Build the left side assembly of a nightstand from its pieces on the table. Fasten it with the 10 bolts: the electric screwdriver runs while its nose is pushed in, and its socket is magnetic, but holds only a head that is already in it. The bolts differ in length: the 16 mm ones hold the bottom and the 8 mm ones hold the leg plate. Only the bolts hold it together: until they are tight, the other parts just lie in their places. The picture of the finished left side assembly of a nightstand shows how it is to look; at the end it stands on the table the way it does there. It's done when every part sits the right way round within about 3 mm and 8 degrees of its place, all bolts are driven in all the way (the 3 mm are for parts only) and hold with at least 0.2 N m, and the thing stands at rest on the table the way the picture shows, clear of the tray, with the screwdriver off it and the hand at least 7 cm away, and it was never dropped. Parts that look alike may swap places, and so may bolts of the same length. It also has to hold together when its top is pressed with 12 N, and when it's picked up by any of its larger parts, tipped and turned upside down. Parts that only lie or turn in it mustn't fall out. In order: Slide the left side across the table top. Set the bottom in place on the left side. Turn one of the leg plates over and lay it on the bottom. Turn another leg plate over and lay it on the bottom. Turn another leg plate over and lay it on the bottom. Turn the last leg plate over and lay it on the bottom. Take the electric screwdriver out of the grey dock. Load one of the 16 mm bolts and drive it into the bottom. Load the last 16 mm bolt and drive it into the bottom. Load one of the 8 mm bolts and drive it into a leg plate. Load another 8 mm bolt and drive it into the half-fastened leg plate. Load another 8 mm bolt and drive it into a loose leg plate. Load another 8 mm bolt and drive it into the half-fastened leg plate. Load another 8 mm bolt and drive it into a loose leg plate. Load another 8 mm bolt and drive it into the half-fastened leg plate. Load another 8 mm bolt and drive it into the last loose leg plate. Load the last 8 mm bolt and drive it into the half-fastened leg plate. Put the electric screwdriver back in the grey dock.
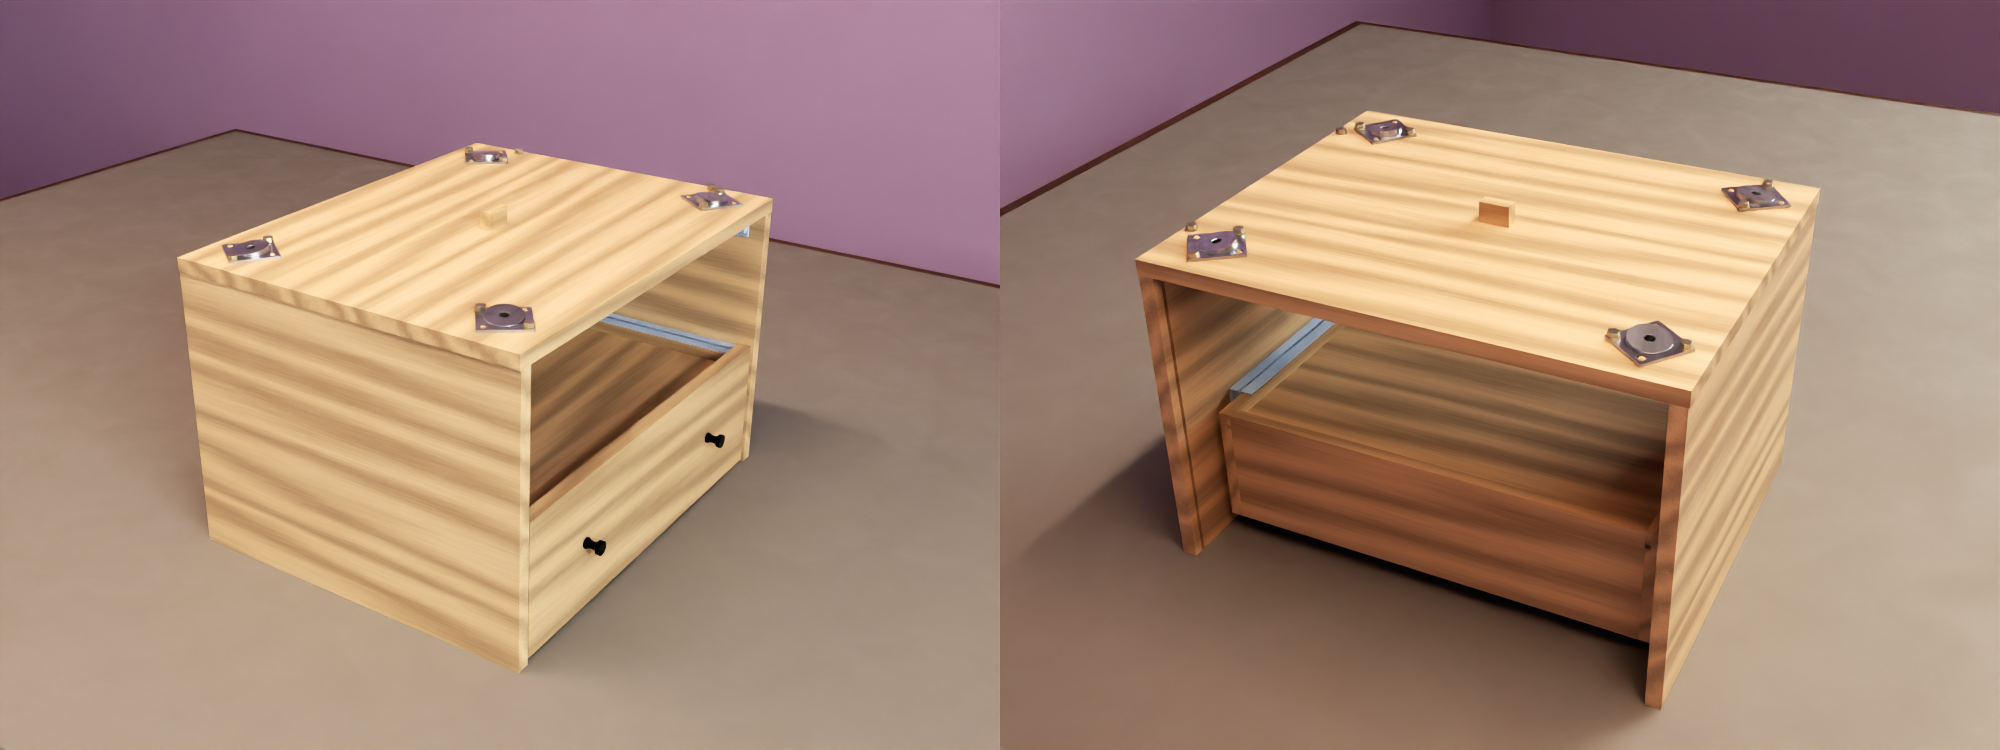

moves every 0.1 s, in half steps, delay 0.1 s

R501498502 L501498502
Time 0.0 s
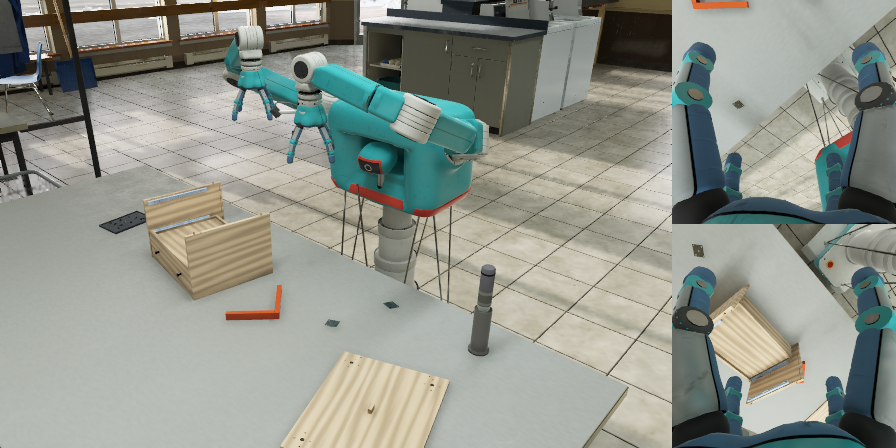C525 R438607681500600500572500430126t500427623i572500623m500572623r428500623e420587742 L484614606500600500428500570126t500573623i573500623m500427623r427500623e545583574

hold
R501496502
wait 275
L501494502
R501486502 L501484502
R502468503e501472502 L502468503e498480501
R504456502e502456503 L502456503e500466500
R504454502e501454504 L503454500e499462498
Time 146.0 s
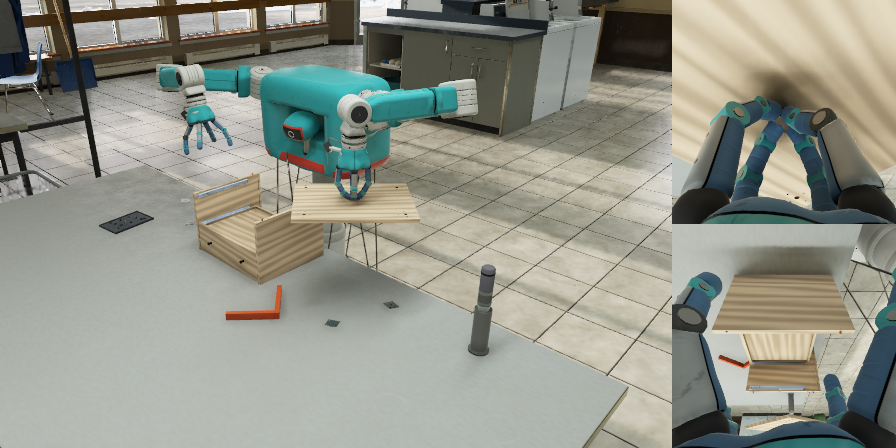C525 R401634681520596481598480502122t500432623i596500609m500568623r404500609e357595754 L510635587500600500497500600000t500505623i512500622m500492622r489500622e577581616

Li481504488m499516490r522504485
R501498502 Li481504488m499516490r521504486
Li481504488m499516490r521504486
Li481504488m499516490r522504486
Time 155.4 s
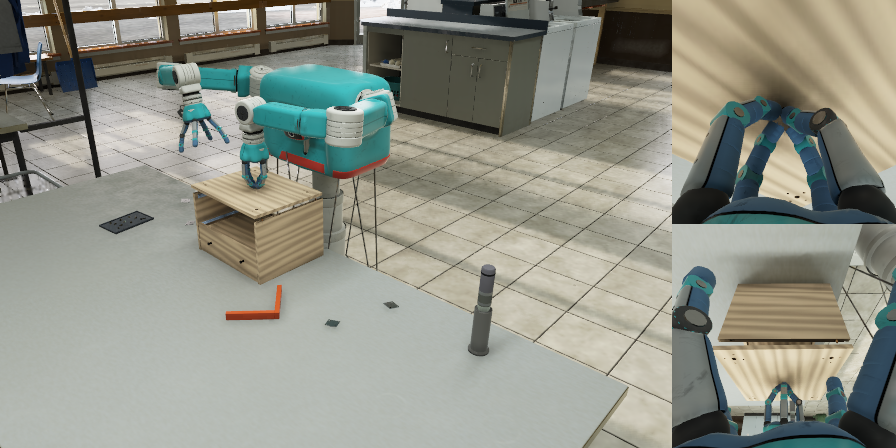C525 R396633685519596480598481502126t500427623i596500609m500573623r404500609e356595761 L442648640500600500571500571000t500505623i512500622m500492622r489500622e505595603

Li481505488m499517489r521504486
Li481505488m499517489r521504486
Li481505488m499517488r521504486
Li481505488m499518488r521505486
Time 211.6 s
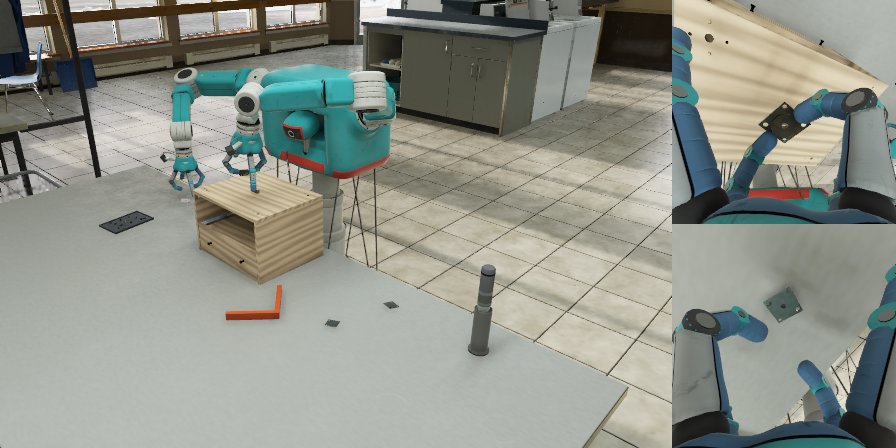C525 R366691737500600500590500544039t500474612i595500609m500526611r405500610e360611804 L438632618484597516409492459024t500520611i586500616m500482611r410500614e518574605

L504502495492482489500
L504502495493482488500
L505502494494480489500
L505502494493480490500
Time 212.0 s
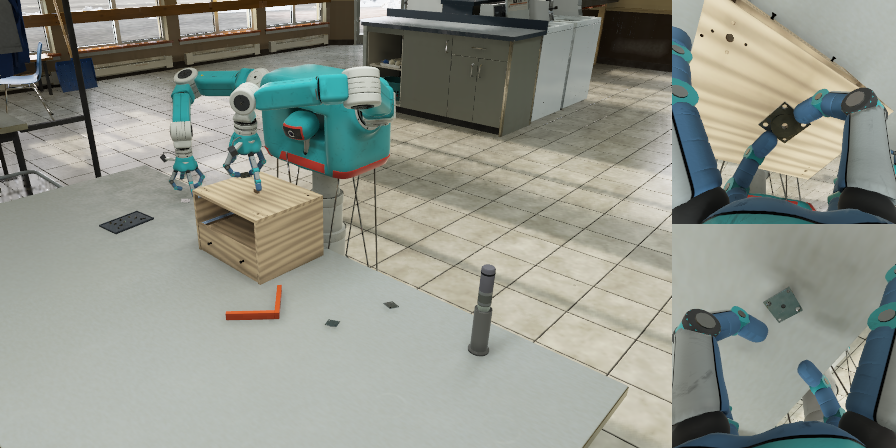C525 R366691737500600500590500544039t500474612i595500609m500526611r405500610e360611804 L438634616492599508416498445024t500520611i586500616m500482611r410500614e515572606

L505502494493478490500
L506506491493472490500
L508510487494462492500
L511516482495448494500e496494505
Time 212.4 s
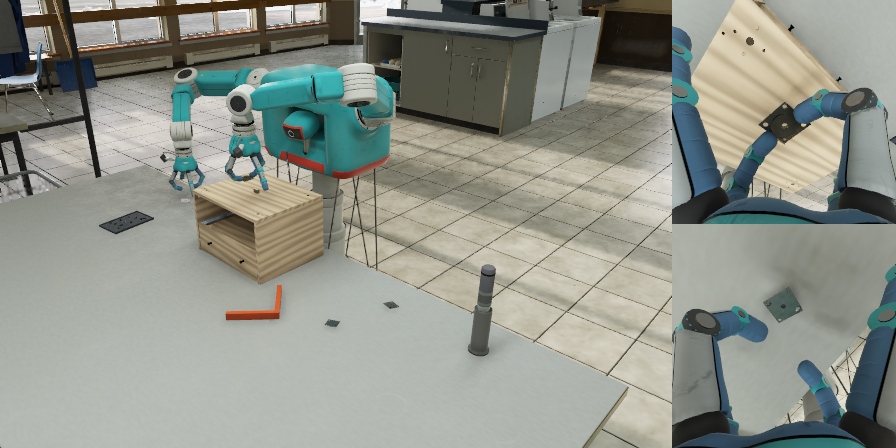C525 R366691737500600500590500544039t500474612i595500609m500526611r405500610e360611804 L439635614498600502429500430024t500520611i586500616m500482611r410500614e512571607

L512522476498432497500
L512528473499420498500
L512530476500418500500
L511530482500424500500
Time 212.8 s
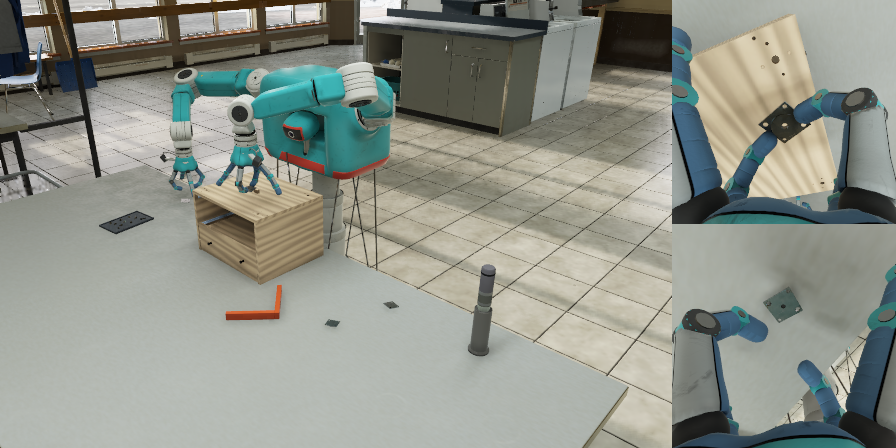C525 R366691737500600500590500544039t500474612i595500609m500526611r405500610e360611804 L442642609500600500474500403024t500520611i586500616m500482611r410500614e512571608

L508524487498440501500
L504516492498460501500
L503508498500478500500
hold
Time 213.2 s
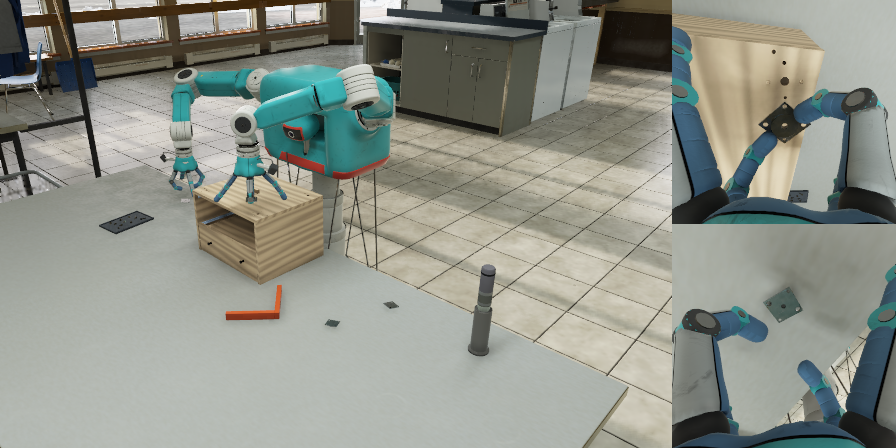C525 R366691737500600500590500544039t500474612i595500609m500526611r405500610e360611804 L443647606500600500513500401024t500520611i586500616m500482611r410500614e513572607

hold
L501496502500500500500
hold
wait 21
L504500499
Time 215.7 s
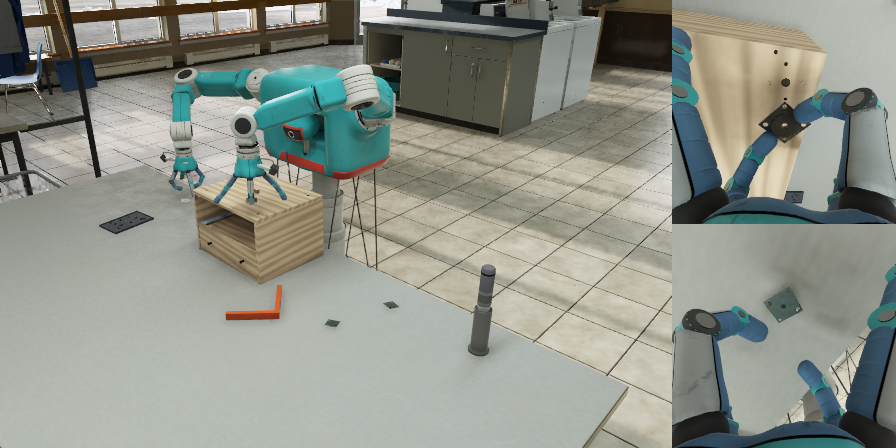C525 R366691737500600500590500544039t500474612i595500609m500526611r405500610e360611804 L443647606500600500515500401024t500520611i586500616m500482611r410500614e513573607

L508506497
L512512493
L516514491
L514516489
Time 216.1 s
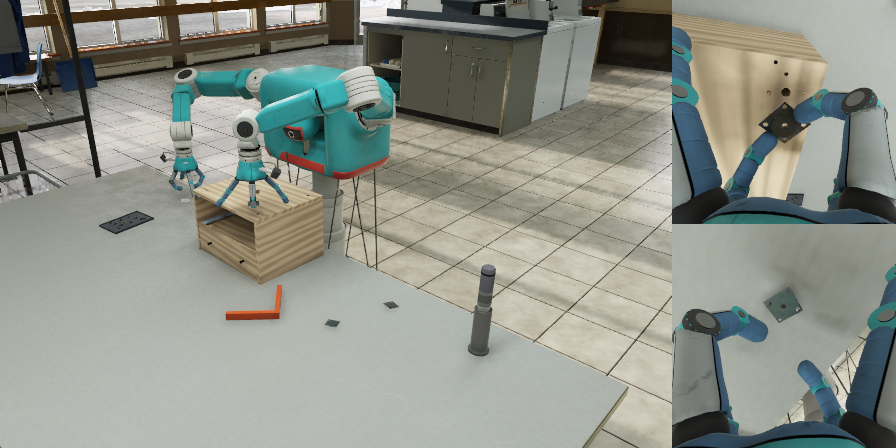C525 R366691737500600500590500544039t500474612i595500609m500526611r405500610e360611804 L445650605500600500515500401024t500520611i586500616m500482611r410500614e514573606

L513516490e506502498
L510514493
L506508495
L503508498
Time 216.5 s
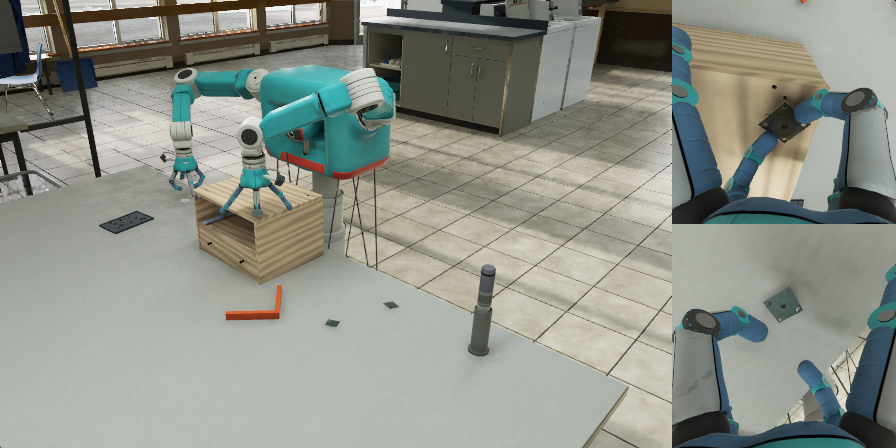C525 R366691737500600500590500544039t500474612i595500609m500526611r405500610e360611804 L447654603500600500515500401024t500520611i586500616m500482611r410500614e515574606

L503506500
hold
L501498502
hold
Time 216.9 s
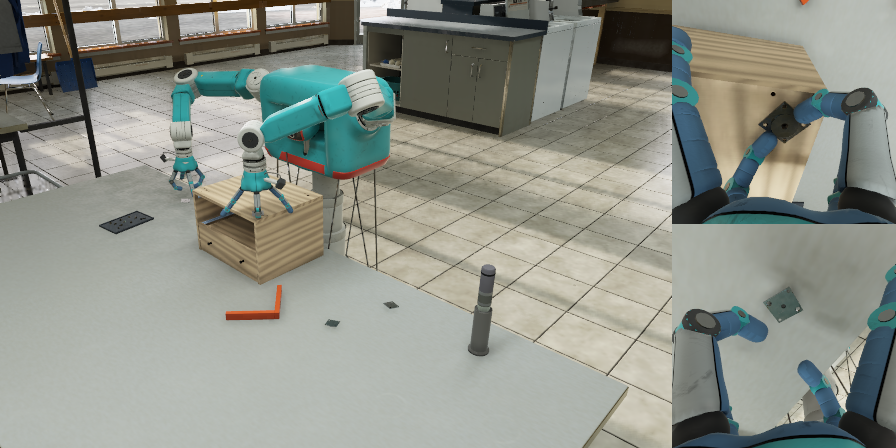C525 R366691737500600500590500544039t500474612i595500609m500526611r405500610e360611804 L447655602500600500515500401024t500520611i586500616m500482611r410500614e515575605

hold
hold
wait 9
Lt500498498
hold
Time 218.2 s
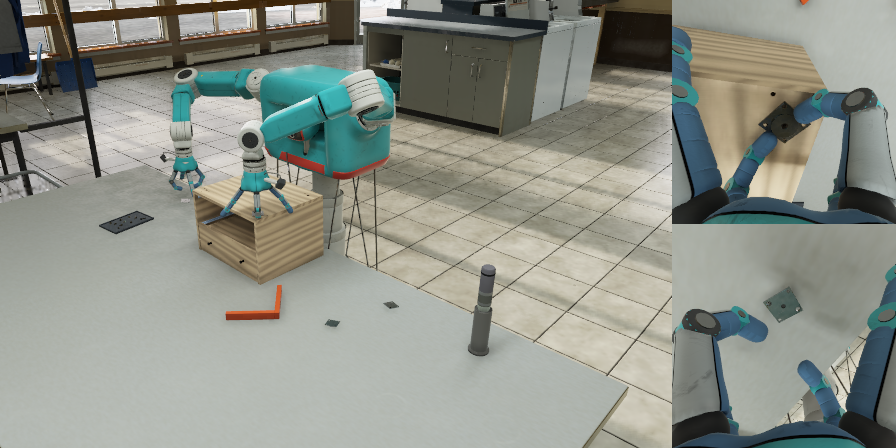C525 R366691737500600500590500544039t500474612i595500609m500526611r405500610e360611804 L447655602500600500515500401024t500520611i586500616m500482611r410500614e515575605

hold
Lt500499499
hold
L501498502
hold
L501498502
L501498502m500501500
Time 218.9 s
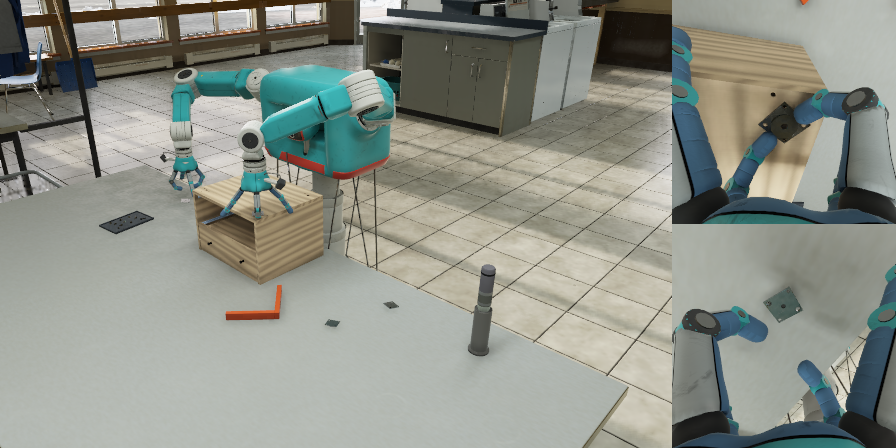C525 R366691737500600500590500544039t500474612i595500609m500526611r405500610e360611804 L447655602500600500515500401024t500520610i586500616m500482611r410500614e515575605

Lt500499500m500501500
Lt500501500m500498500
Lt500502500m500497500
hold
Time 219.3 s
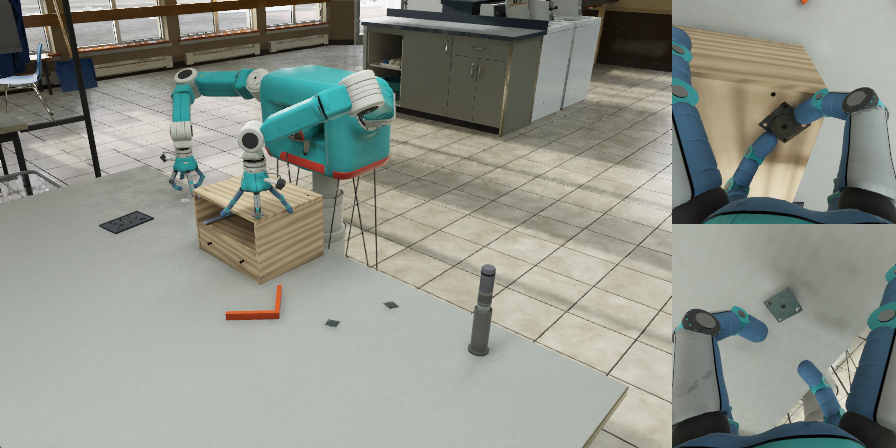C525 R366691737500600500590500544039t500474612i595500609m500526611r405500610e360611804 L447655603500600500515500401024t500520610i586500616m500482611r410500614e515575605

hold
Lt500504500m500496501
Lt500503500m500495501
hold
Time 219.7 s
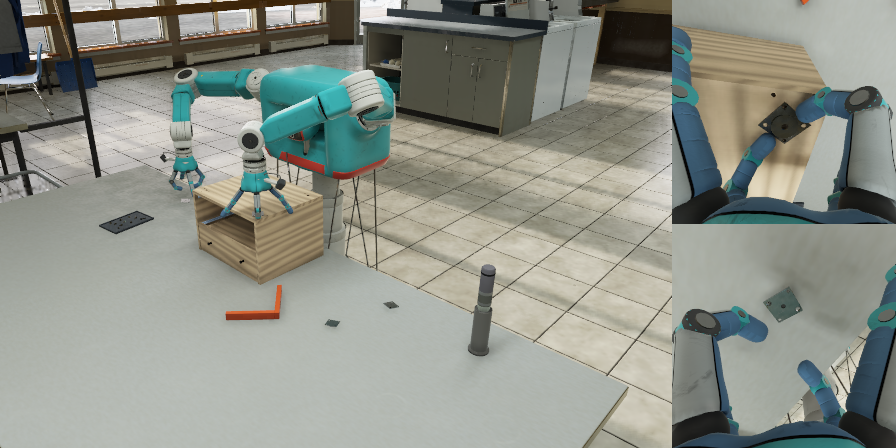C525 R366691737500600500590500544039t500474612i595500609m500526611r405500610e360611804 L447656603500600500515500401029t500522610i586500616m500480610r410500614e515576605

Lm500496501
Lt500501500i503500498m500493501r498500498
Lt500501501i506500496m500493502r496500497
L501496502t500501501i507500495m500493502
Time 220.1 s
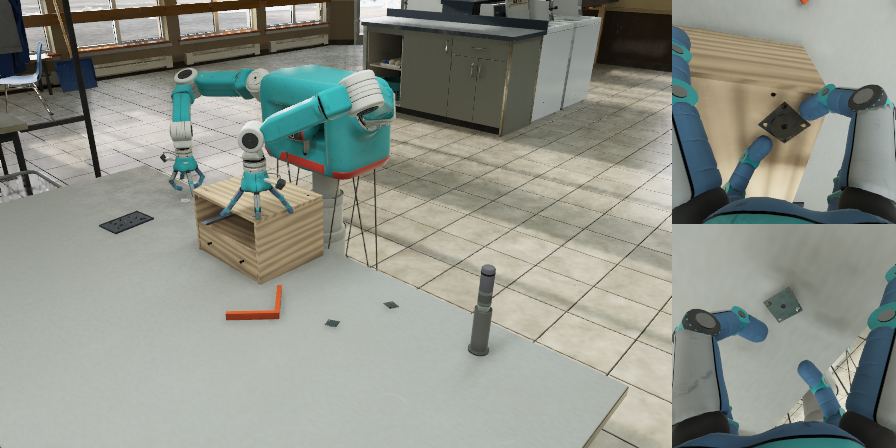C525 R366691737500600500590500544039t500474612i595500609m500526611r405500610e360611804 L447655603500600500515500401035t500525610i586500616m500476610r410500614e515575605

L501494502i506500496r494500495
Li505500496r497500497
Lr497500497
Li501500499m500499501
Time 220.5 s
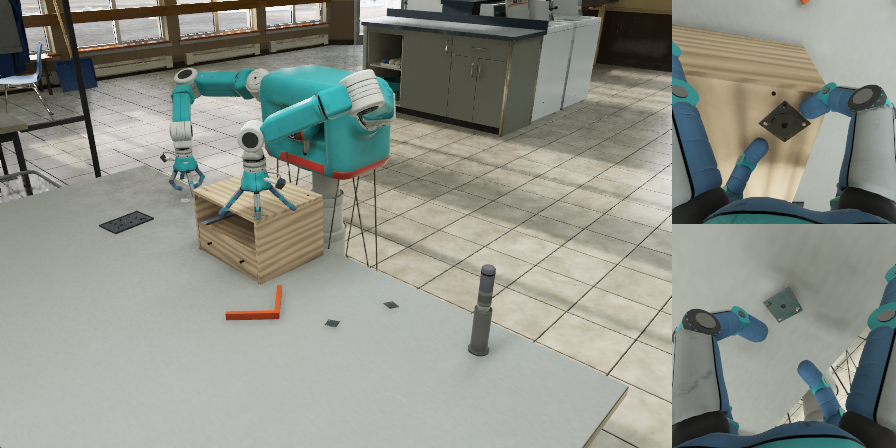C525 R366691737500600500590500544039t500474612i595500609m500526611r405500610e360611804 L447655603500600500515500401041t500526611i595500610m500471612r406500610e515575605

Li503500497
Li503500497m500500501
Li503500497m500501500
Li502500498
Lm500502500
hold
Li502500498m500502500
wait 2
Li502500498m500501500
hold
Li502500498
Li502500498
hold
Li502500498m500501499
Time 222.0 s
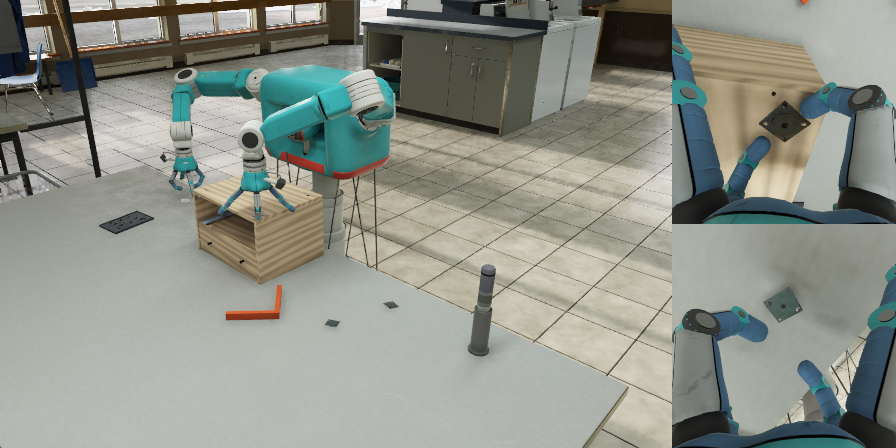C525 R366691737500600500590500544039t500474612i595500609m500526611r405500610e360611804 L447655603500600500515500401038t500526611i591500613m500474611r404500609e515575605

hold
Lm500500499
Lm500499500
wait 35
R501498502500494500500
R498500501500484500500
R497504502500462500500
R495508504500436500500
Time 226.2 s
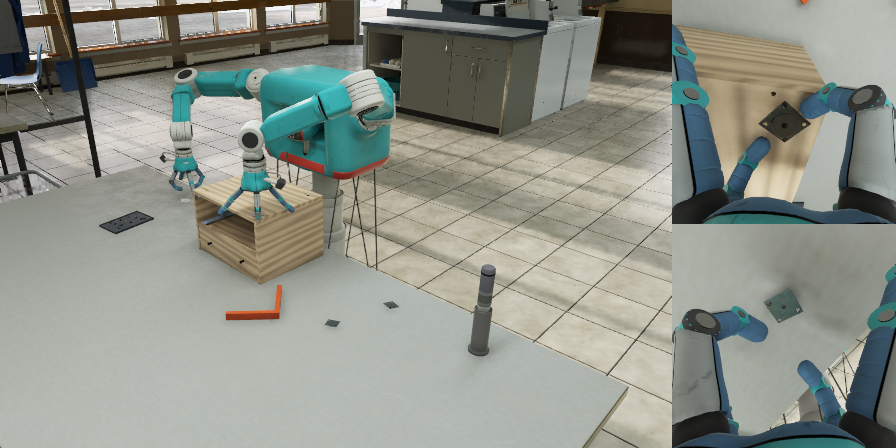C525 R365691737500600500587500549039t500474612i595500609m500526611r405500610e360611804 L447655603500600500515500401038t500526611i590500614m500474611r404500609e515575605

R494510502500416500500e498494494
R492512503500406500500
R494514505500402500500
R495518506500402500500
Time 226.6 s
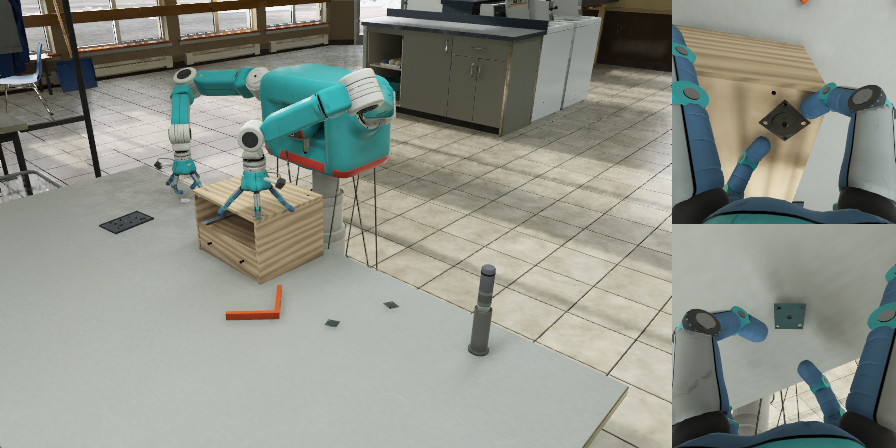C525 R364694738500600500546500589039t500474612i595500609m500526611r405500610e360610803 L447655603500600500515500401038t500526611i590500614m500474611r404500609e515574605

R494516505500416500500
R494516502500438500500
R496518501500462500500
R500520503
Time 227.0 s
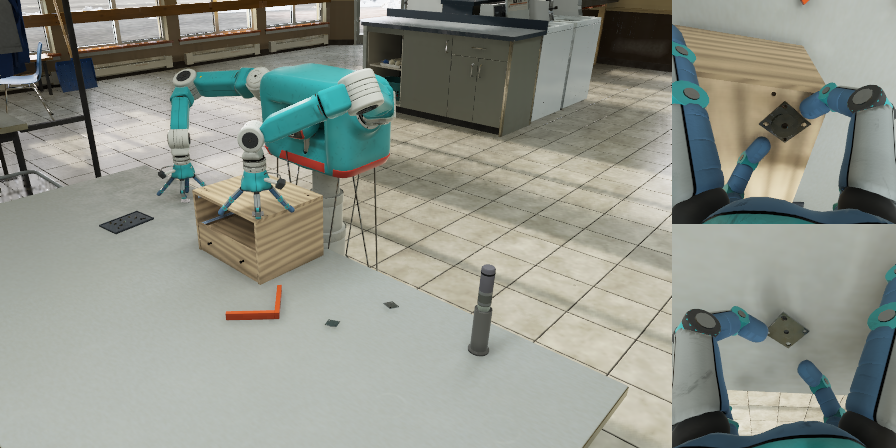C525 R363698738500600501491499600039t500474612i595500609m500526611r405500610e360612803 L447655603500600500515500401038t500526611i590500614m500474611r404500609e515575605

R501518502
R500514500498500501500
R500508500
R501502502
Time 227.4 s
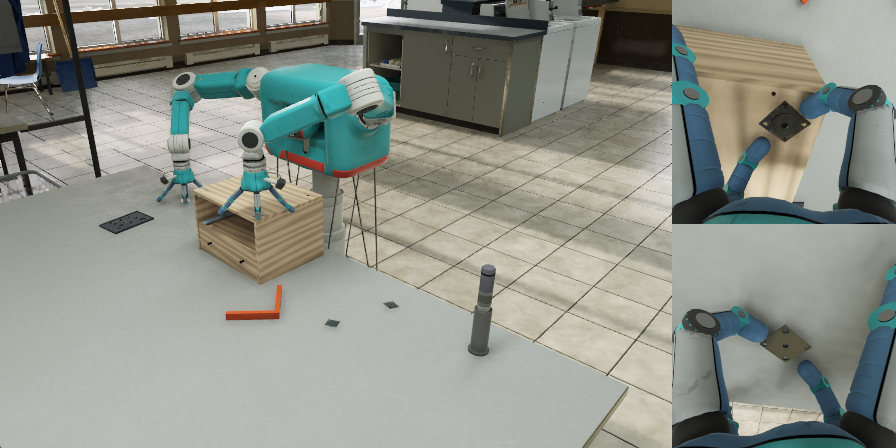C525 R362703738500600500479500598039t500474612i595500609m500526611r405500610e360614802 L447655603500600500515500401038t500526611i590500614m500474611r404500609e515575605

R501500502
hold
hold
Rt500499500
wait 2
Rt500502500m500498500r499500499
Rt500505500m500495500
hold
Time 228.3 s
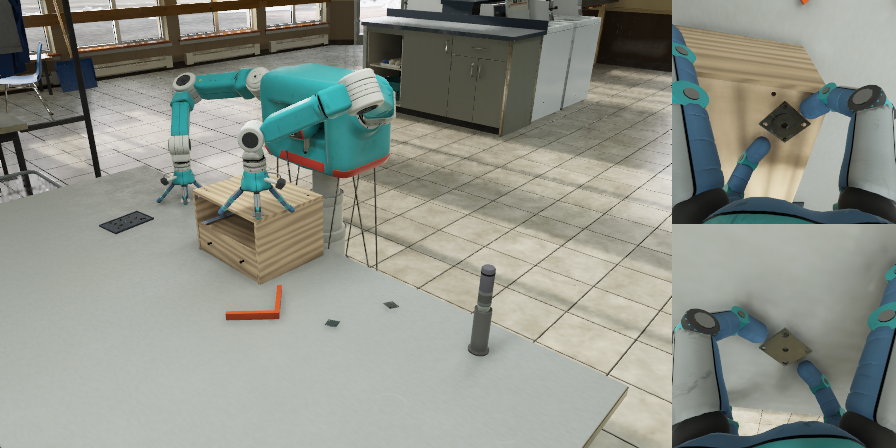C525 R362704738500600500479500598037t500475611i595500609m500525611r406500610e360615802 L447655603500600500515500401038t500526611i590500614m500474611r404500609e515575605

Rt500504500m500496500r498500498
Rt500503501m500496501
Rm500496501
Rt500503500m500496500
Rt500499499i501500499m500499499
Rt500501498i499500500m500496497r499500499
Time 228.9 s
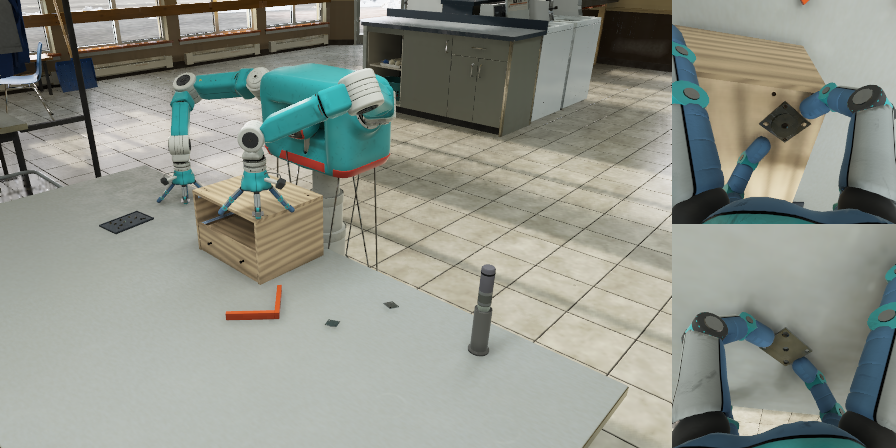C525 R362704738500600500479500598026t500480611i595500609m500520611r406500611e360615802 L447655603500600500515500401038t500526611i590500614m500474611r404500609e515575605

Rt500502498i497500503m500495497r502500502
Rt500503499i496500503r503500503
Ri496500503m500496499r504500503
Rr504500503
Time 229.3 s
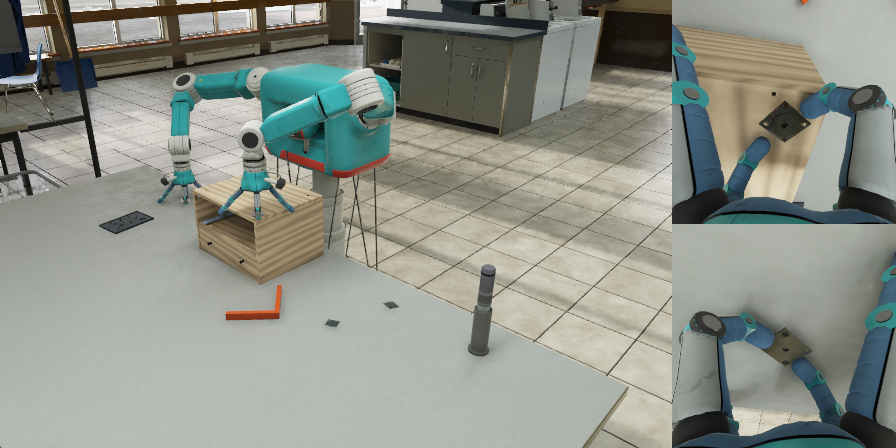C525 R362704739500600500479500598025t500480610i593500611m500519610r407500611e360615802 L447655603500600500515500401038t500526611i590500614m500474611r404500609e515575605

Ri495500504r505500503
Rt500503499i495500504m500495498r505500504
Rr505500504
Ri496500503r505500504
hold
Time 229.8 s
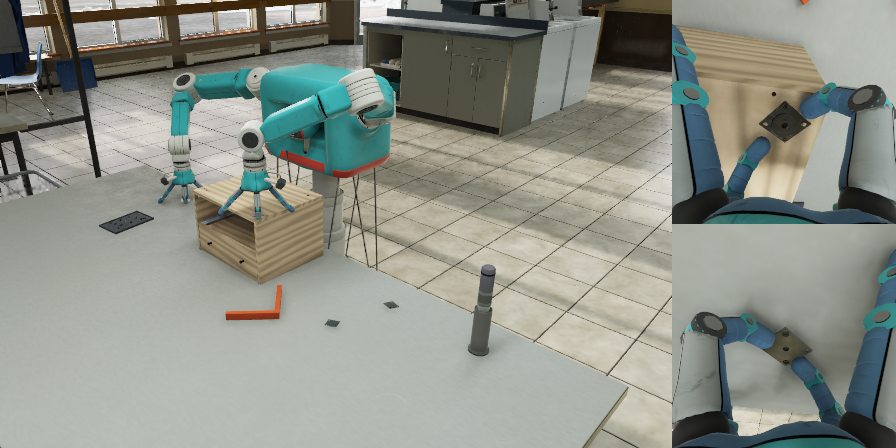C525 R362704738500600500479500598024t500481610i591500613m500518610r408500612e360615802 L447655603500600500515500401038t500526611i590500614m500474611r404500609e515575605

hold
hold
R501496502
R500490500
R498484501
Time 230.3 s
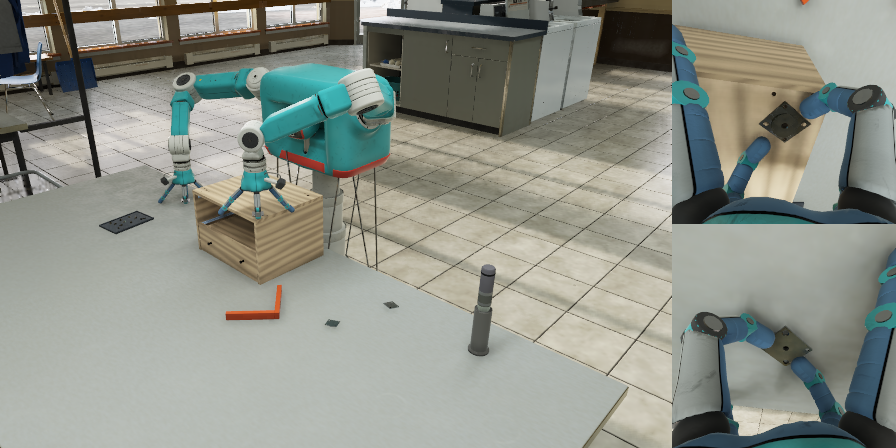C525 R362704739500600500479500598023t500481610i590500613m500518610r409500613e360615802 L447655603500600500515500401038t500526611i590500614m500474611r404500609e515575605

R500484500
R501484502t500503499i498500501r502500501
Rr502500501
Ri498500501r502500501
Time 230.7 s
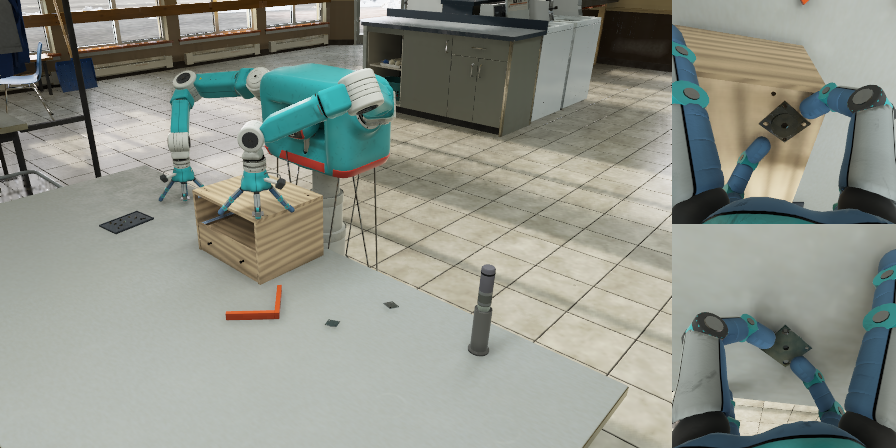C525 R362701739500600500479500598022t500481611i587500616m500517610r413500616e360613802 L447655603500600500515500401038t500526611i590500614m500474611r404500609e515575605

Ri497500502m500496498r503500502
Rt500503498i496500502r503500502
Rm500495498r503500502
hold
Ri499500501r501500500
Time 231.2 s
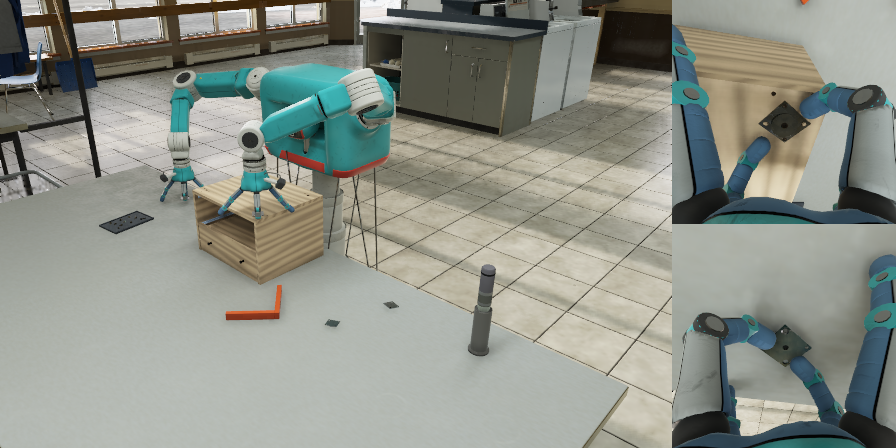C525 R362701739500600500479500598021t500482610i582500618m500517610r417500618e360613803 L447655603500600500515500401038t500526611i590500614m500474611r404500609e515575605

hold
Rm500495498r501500500
Rt500503499
hold
Rt500503499
Rt500503499
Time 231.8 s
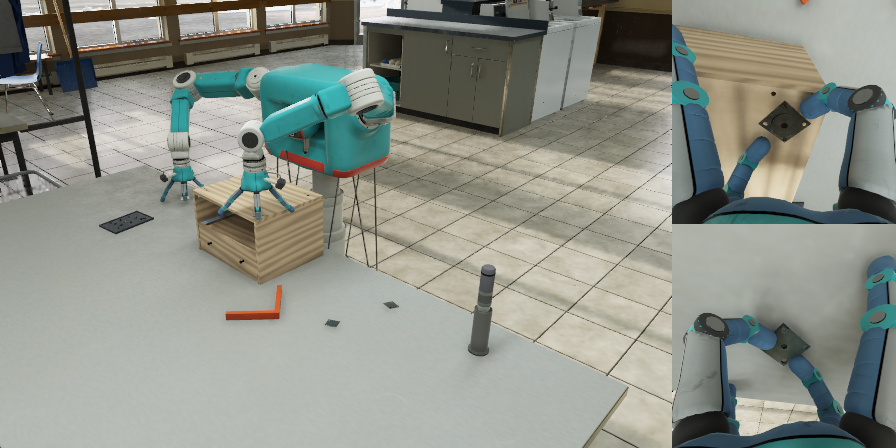C525 R362701739500600500479500598019t500482611i582500619m500515610r419500619e360613802 L447655603500600500515500401038t500526611i590500614m500474611r404500609e515575605

Rm500495498
Rt500504498
hold
hold
hold
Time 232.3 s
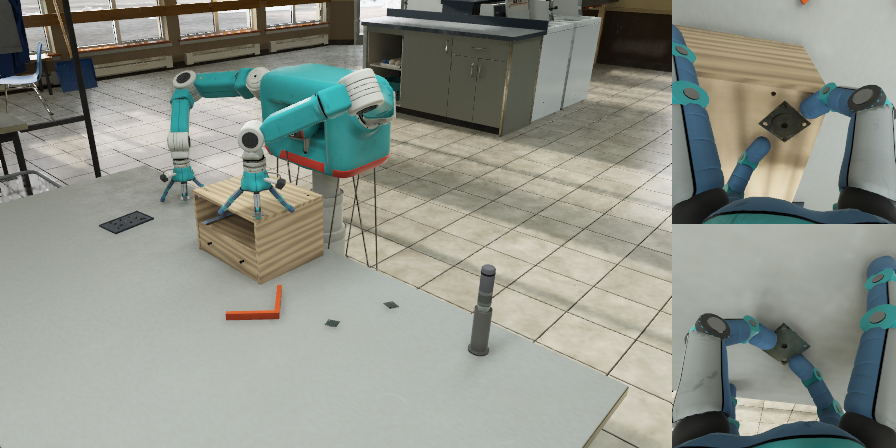C525 R362701739500600500479500598019t500483611i582500619m500515611r419500619e360613802 L447655603500600500515500401038t500526611i590500614m500474611r404500609e515575605

Rt500504498m500494497
Ri499500500m500493496r502500501
Ri498500501r504500502
Rt500505497i497500501r504500502
Ri496500502r504500502
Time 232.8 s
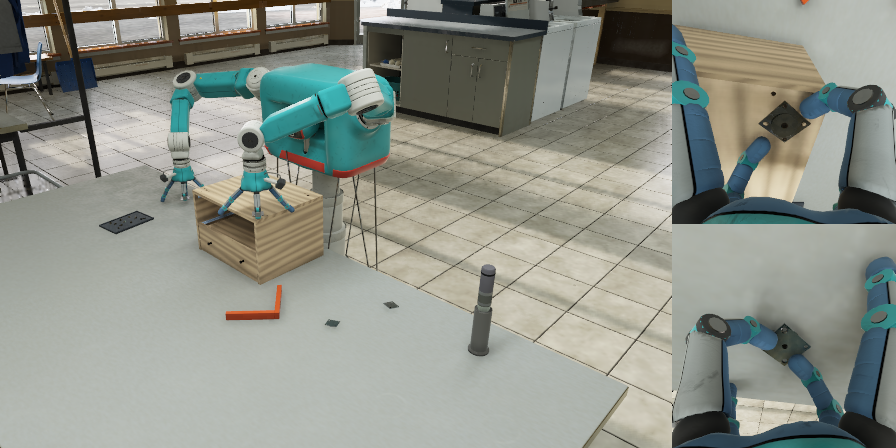C525 R362701739500600500479500598018t500483611i581500619m500515611r420500619e360613803 L447655603500600500515500401038t500526611i590500614m500474611r404500609e515575605

R502492499t500504498m500495497r502500501
R503482498i499500500r499500500 L503492500
R504470495499500498500t500503499i502500499m500496498r498500499 L501486502500502500500
R507454490498498497500i504500498r496500498 L500478503502506503500
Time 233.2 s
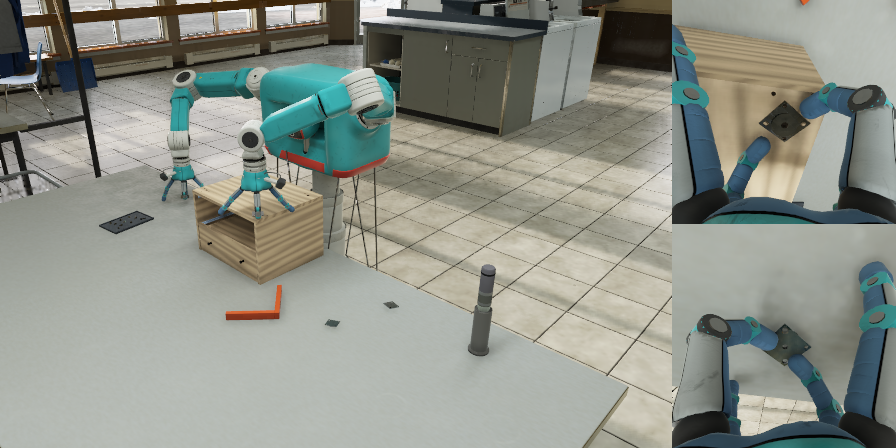C525 R362699738500600500479500598017t500484611i577500621m500515611r422500621e360612803 L447655602500600500515500401038t500526611i590500614m500474611r404500609e515574605

R511440484496494495500i504500498r496500498 L499470508507512510500
R513434478492490493500i504500498r496500498 L500462513513524518500
R516434475489486488500i504500498r496500498 L499456518519534526500
R518440471486484488500 L495452526521542534500
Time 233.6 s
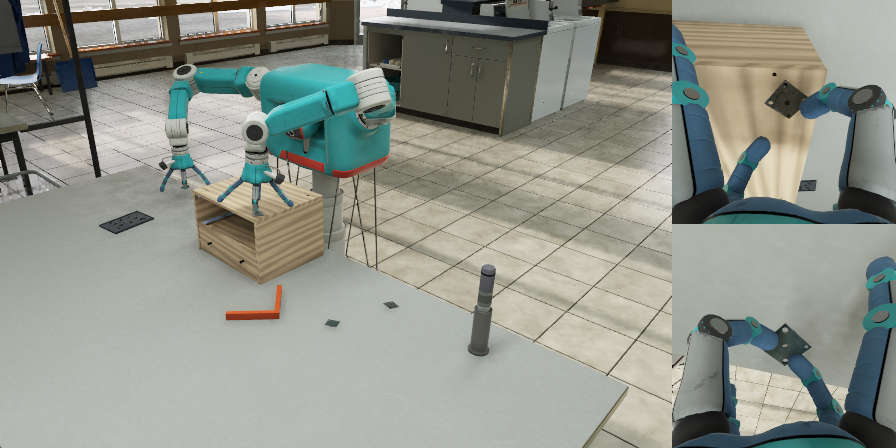C525 R365687734504600496474505596017t500484611i582500619m500515611r418500619e360607803 L447648605491599508501508400038t500526611i590500614m500474611r404500609e519574605

R519446468483482488500i503500498r497500498 L493452530521548542500
R519448468483482488500 L491452532522550546500
R518452467483482488500 L491452532519548548500
R518454467483482488500r499500499 L490454533515544554500
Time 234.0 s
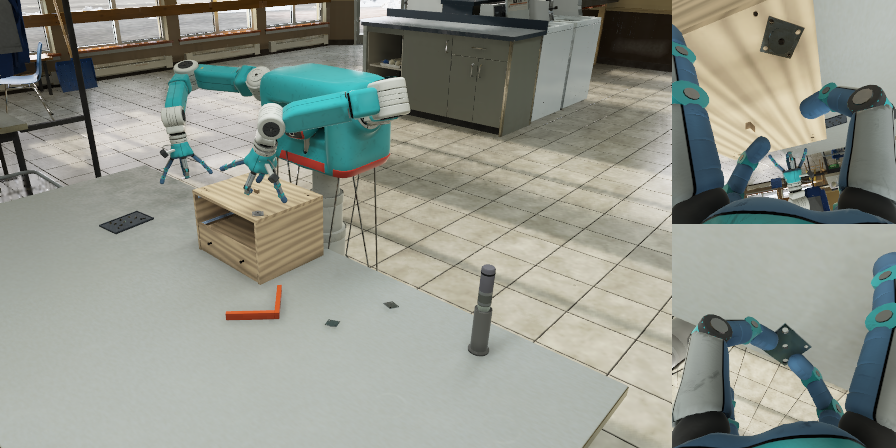C525 R368677728513598486464518592017t500484611i585500617m500515611r416500617e360603804 L444639611470591528467517407038t500526611i590500614m500474611r404500609e532578602

R518456467482484489500 L490456533512542556500
R521456464482484489500i501500500 L488456534509540558500
R522456463482484489500r499500500 L485458536507538560500
R522458463480484490500 L483460538504534562500
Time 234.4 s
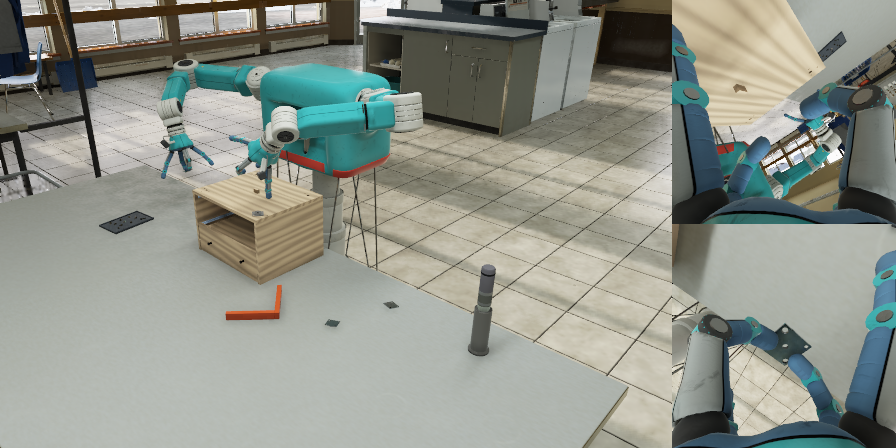C525 R373666719526593475454535581017t500484611i586500616m500515611r415500616e360602803 L441628619446568551432501427038t500526611i590500614m500474611r404500609e541586601

R522458463480484490500i501500499 L482462539502530566500
R522460463480484490500i502500498 L481466542500524567500
R521460462478484491500i502500499e495500486 L477472542500520567500
R522462463478484491500i499500500 L472482546498516567500e490582497
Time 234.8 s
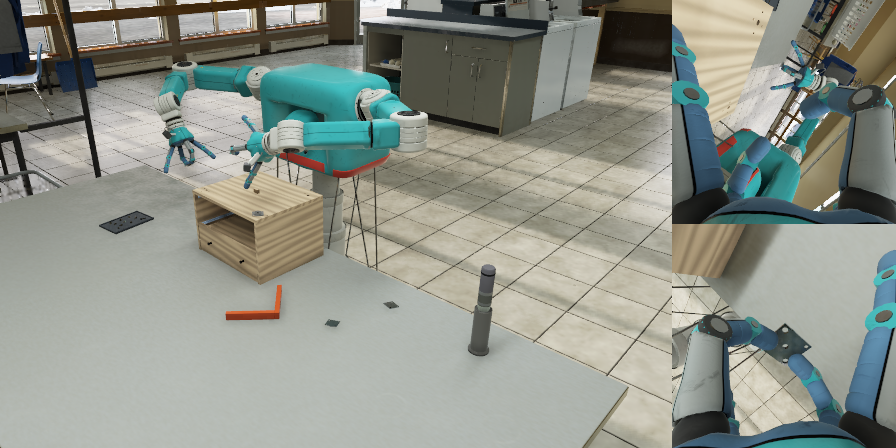C525 R378659711535587466448548571017t500484611i587500616m500515611r414500616e359603801 L437621627434541563425470441038t500526611i590500614m500474611r404500609e544598599

R524462462478486491500 L471490544496512565500
R524462462477486492500i499500500 L471496542498508557500
R523464460478486494500 L474504535498504544500
R524466459478486494500 L481506524499502528500
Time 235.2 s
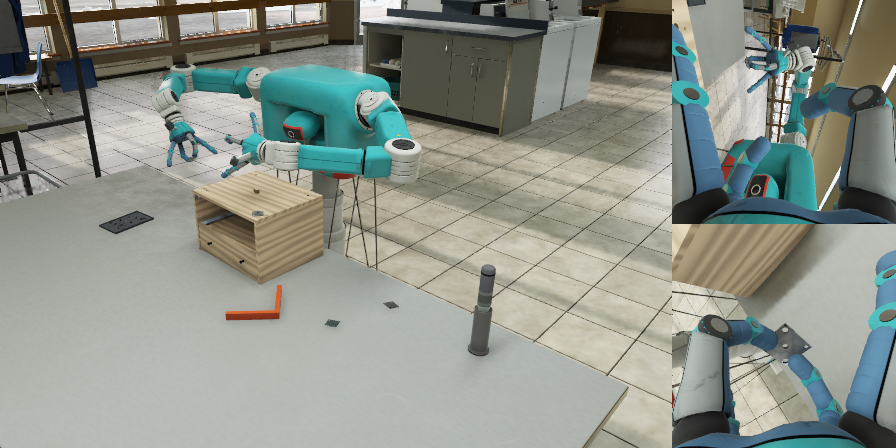C525 R383650701545577456444563553017t500484611i586500616m500515611r414500616e358604798 L429619637428507569444435448038t500526611i590500614m500474611r404500609e541617600

R524466459475488494500 L489504516499502516500
R527466460475488494500i500500501
R527466460475488494500 L501498504
R526466458476488495500
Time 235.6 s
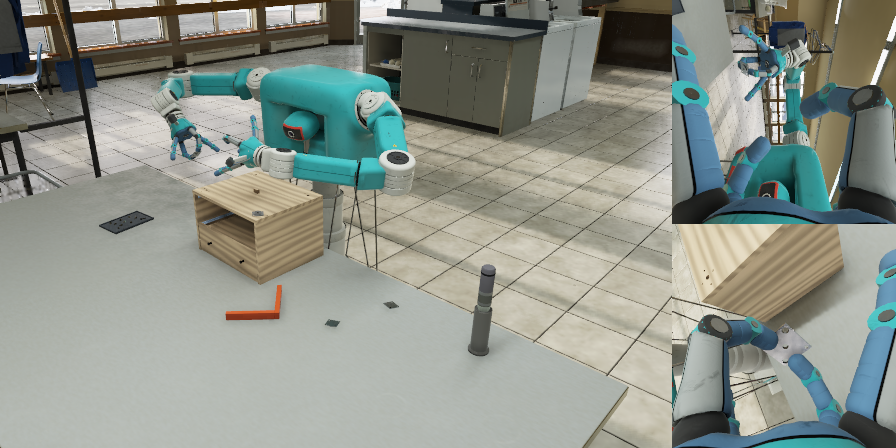C525 R388644693552568449443573538017t500484611i587500615m500515611r414500616e357608793 L427620640429500570450430449038t500526611i590500614m500474611r404500609e538625601

R526468458476490495500i502500498
R526466458474490495500i503500497
R527468460474490495500
R529470458475492496500
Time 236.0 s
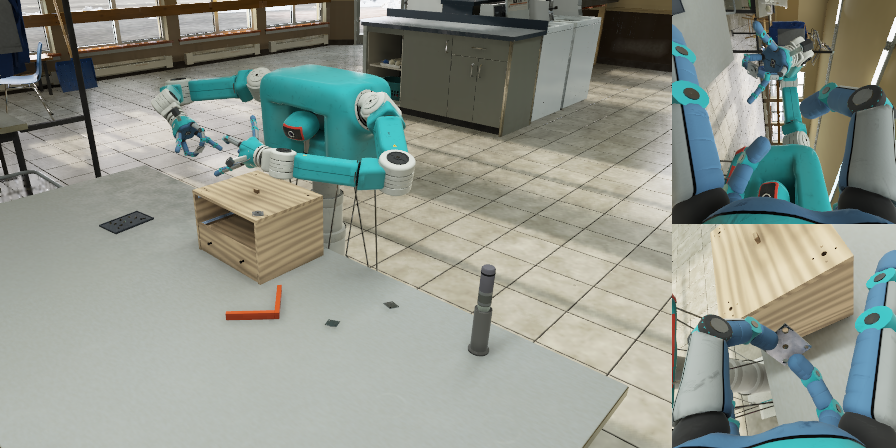C525 R394637683559556442443580519017t500484611i587500616m500515611r414500616e356614786 L427620640429500570450430449038t500526611i590500614m500474611r404500609e538625601

R529472458475492496500
R529472458473492498500 L501496502
R532472459473492498500
R530472457473494498500
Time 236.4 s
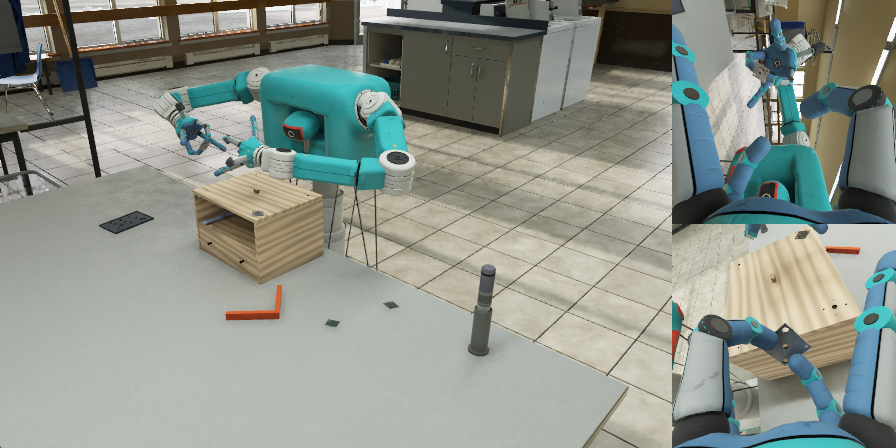C525 R401631672565541436445583497017t500484611i587500616m500515611r414500616e356620778 L427620640429500570450430449038t500526611i590500614m500474611r404500609e538625601

R530472457475494496500
R533474458475494496500
R535478456473496498500
R535480456470498497500e519530458
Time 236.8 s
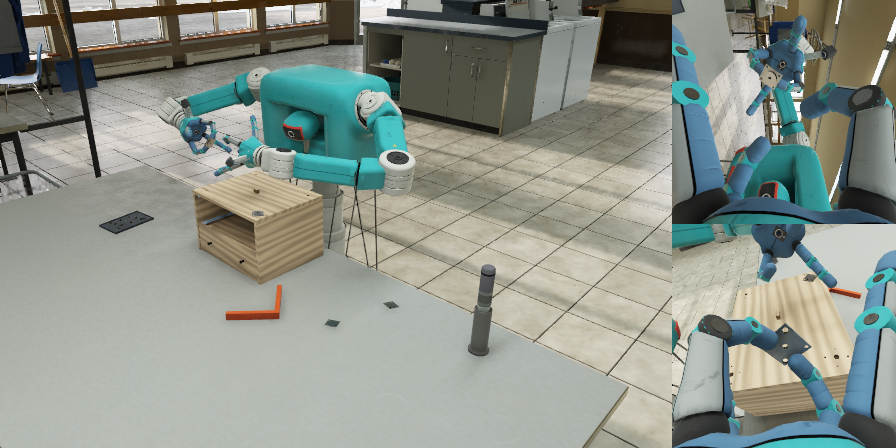C525 R407626664569528433447583480017t500484611i587500616m500515611r414500616e358627769 L427620640429500570450430449038t500526611i590500614m500474611r404500609e537625601

R533480458472498496500
R534482459473498498500
R536486458474498499500
R534486462476498498500
